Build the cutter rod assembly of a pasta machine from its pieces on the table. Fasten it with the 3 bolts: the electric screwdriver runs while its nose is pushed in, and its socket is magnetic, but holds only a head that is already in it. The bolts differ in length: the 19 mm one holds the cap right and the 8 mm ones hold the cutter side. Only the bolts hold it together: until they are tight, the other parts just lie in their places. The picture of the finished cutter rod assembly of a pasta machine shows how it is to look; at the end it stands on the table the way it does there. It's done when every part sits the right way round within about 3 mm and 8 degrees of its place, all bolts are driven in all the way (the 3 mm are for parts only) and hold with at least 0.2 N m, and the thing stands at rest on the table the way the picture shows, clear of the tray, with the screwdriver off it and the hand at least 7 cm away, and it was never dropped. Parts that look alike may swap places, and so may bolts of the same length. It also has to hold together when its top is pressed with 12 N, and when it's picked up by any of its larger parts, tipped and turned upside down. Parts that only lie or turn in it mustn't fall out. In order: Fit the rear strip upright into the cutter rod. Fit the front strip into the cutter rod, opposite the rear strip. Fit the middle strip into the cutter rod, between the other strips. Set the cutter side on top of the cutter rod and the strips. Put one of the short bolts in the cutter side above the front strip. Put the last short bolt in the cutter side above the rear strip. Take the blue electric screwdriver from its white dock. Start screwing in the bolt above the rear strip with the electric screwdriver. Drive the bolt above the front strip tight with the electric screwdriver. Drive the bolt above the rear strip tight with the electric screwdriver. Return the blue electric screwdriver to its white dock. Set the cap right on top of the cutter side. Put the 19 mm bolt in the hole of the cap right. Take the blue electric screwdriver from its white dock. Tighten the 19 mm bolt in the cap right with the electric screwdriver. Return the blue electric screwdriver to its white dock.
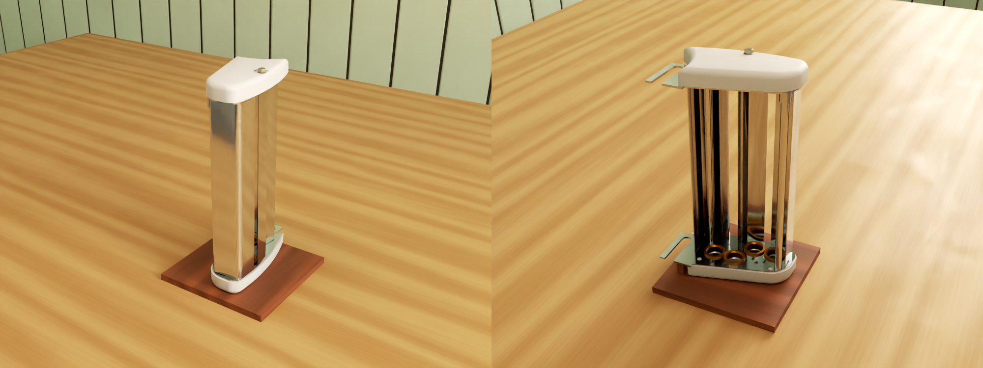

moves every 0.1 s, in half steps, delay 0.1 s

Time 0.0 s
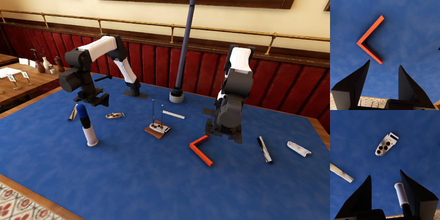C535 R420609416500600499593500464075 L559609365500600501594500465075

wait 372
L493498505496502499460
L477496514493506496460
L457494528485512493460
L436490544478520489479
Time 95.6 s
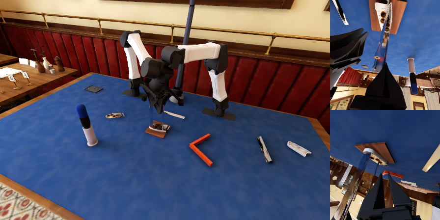C535 R501617418539561431558542570016 L487598400451582531454505412000

L496500499
L496500499
L496500501
L496500501
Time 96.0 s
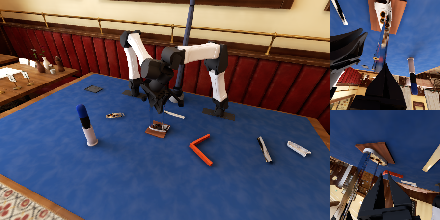C535 R501617418539561431558542570016 L487599400451581531453505412000

hold
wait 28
L498498500
L501502496
L501502496498502502500
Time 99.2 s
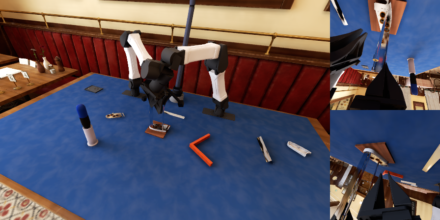C535 R501617418539561431558542570016 L487599400451581531453505412000

hold
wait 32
L501500496498502500514
L501500496498502500510
hold
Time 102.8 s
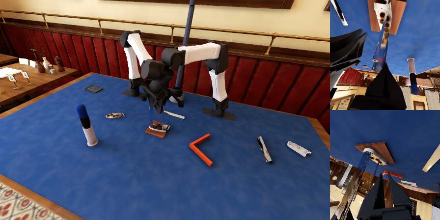C535 R501617418539561431558542570016 L487599400451581531453505412011

hold
hold
hold
hold
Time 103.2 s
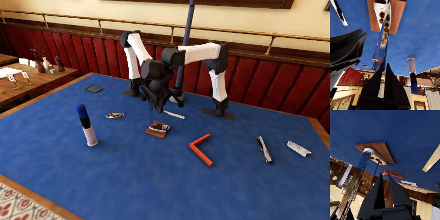C535 R501617418539561431558542570016 L487599400451581531453505412010

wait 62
R502500498
R519486486493506494500 L502490500500500500500
R543470472486512489500 L504476501
R570452459478518479500 L504466499502502502500
R591442453473524472500 L507460497
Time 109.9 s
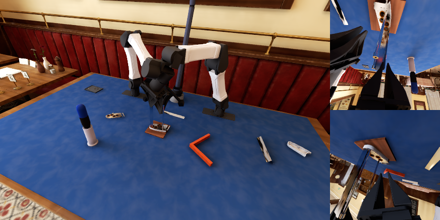C535 R506614415538556426562544565016 L487596400450581531453505412010

R605438456472526466500 L524456495505498503500
R608440461473526462500 L547454491511494506500
R595448473477522463500 L576462487519488506500
R577460483482518468500 L598474481523482507540
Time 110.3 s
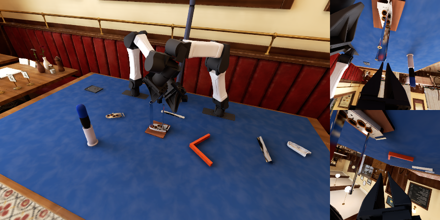C535 R524603407535534413579539547016 L493589398447578533455507411010

R549476492490512478500 L603492466521474506540
L599506447515468507535
L593514433509464506500
L592518429505462505500
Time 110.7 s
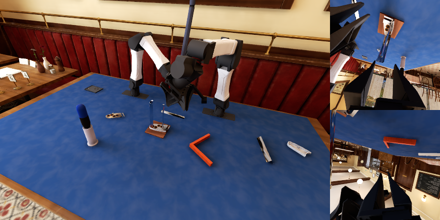C535 R532599406532525409586532539016 L511588390439572532471516406052

L592520431504462503500
L593524433500462502500
L594526440498460502500
L593530444498460502500
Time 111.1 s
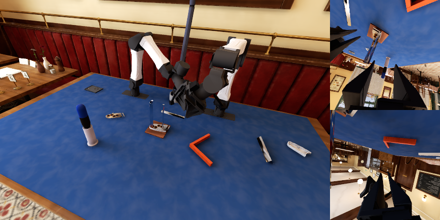C535 R532599406532525409586532539016 L528592377432571516495518402052

L598530449498460500500
L604530452498460498500
L609530459496460497500
L610534463496458497500
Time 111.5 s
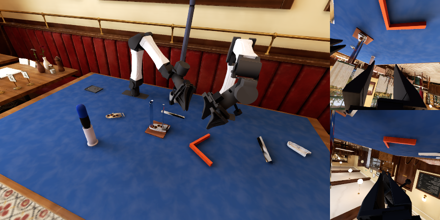C535 R532599406532525409586532539016 L547598367430572497521516403052

L610536472496458497500
L613536478497458495500
L617536487497458495500
L618538494497456495500
